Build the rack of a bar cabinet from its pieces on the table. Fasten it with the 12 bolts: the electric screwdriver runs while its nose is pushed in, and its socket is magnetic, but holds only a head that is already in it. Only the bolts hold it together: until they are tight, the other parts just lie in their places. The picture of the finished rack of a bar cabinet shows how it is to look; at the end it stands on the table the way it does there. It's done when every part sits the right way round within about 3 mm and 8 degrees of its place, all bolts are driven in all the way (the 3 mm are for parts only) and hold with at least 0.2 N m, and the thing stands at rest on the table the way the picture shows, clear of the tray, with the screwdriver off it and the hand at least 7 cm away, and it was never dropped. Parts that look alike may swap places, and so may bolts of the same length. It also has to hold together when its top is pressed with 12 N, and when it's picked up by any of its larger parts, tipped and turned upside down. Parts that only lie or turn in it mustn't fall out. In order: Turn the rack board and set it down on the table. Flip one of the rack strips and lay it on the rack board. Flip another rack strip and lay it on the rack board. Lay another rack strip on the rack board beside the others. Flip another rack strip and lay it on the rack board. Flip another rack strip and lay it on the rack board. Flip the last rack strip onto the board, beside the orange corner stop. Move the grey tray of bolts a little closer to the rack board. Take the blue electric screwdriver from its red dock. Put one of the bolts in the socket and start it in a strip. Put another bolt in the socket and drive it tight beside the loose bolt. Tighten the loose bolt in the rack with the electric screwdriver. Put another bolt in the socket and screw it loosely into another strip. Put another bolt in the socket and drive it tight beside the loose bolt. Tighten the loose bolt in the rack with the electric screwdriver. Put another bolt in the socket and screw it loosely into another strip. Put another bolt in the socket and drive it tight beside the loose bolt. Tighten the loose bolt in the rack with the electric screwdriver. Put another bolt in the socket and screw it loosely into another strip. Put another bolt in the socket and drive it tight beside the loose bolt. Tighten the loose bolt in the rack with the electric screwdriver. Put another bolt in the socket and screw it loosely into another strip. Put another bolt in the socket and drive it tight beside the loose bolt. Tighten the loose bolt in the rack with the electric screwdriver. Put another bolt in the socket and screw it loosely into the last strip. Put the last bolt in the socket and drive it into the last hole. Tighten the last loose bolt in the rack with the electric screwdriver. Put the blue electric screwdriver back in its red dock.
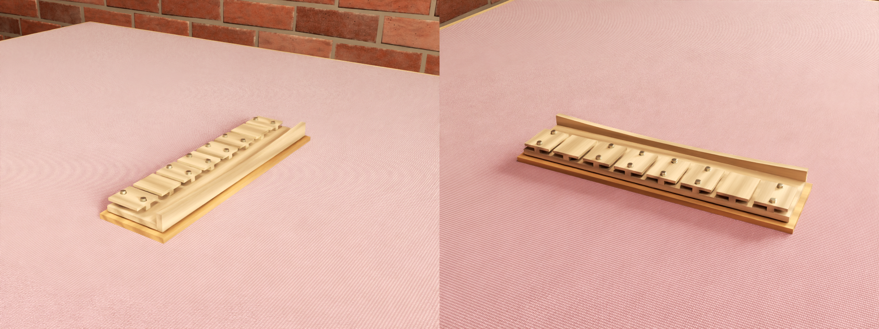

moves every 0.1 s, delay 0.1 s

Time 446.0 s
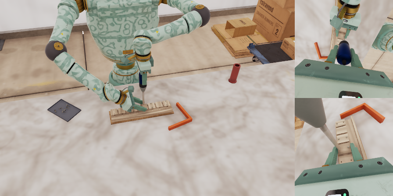C543 R497727478579559517521500402040e399649488 L495687481499600501478498597037e557621515

hold
hold
hold
hold
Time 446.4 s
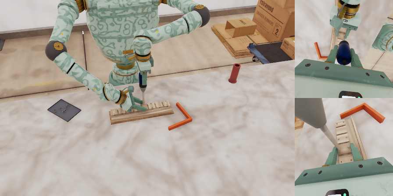C543 R497727478579559517521500402040e399649488 L495687481499600501478499597037e557621515

L500503500
hold
hold
hold
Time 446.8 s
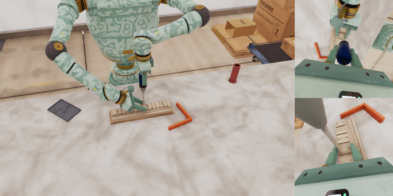C543 R497727478579559517521500402040e399649488 L495687481499600501478498597037e557622515

hold
hold
hold
L500503501
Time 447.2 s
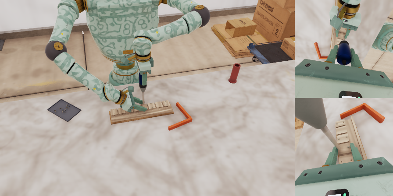C543 R497727478579559517521500402040e399649488 L495687481499600501478498597037e557622515

hold
hold
L500503500
hold
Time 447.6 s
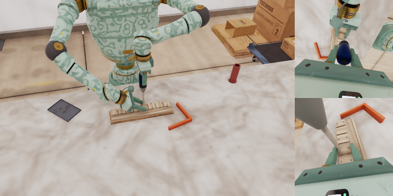C543 R497727478579559517521500402040e399649488 L495688481499600501478499597037e557622515

L500503501
L500503501
hold
L500503500
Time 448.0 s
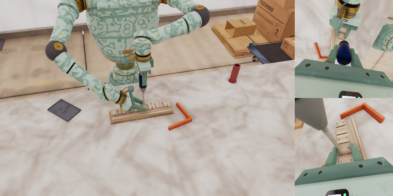C543 R497727478579559517521500402040e399649488 L495688481499600501478499597037e557622515

L500504500
hold
hold
hold
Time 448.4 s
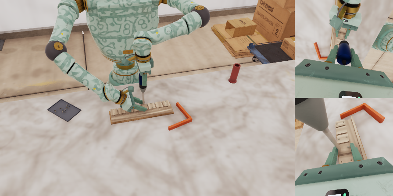C543 R497727478579559517521500402040e399649488 L495688481499600501478498597037e557622515

hold
hold
L500503501
hold
